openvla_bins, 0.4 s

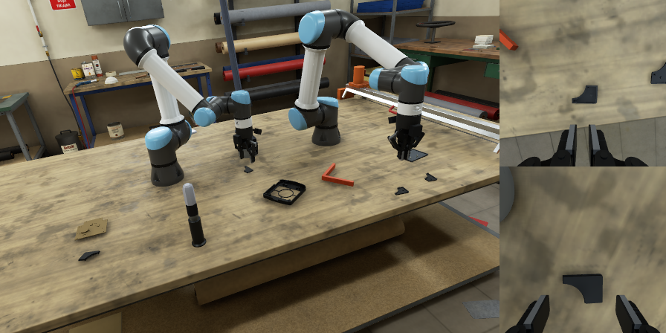R -13 -44 1469, 9 89 44, 67 27 -69, 66. L 549 -49 1147, 9 89 45, 98 -17 14, 12. Camera 684, -9 -89 -45

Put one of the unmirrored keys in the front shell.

128 128 128 128 128 128 198 129 133 131 128 128 128 36
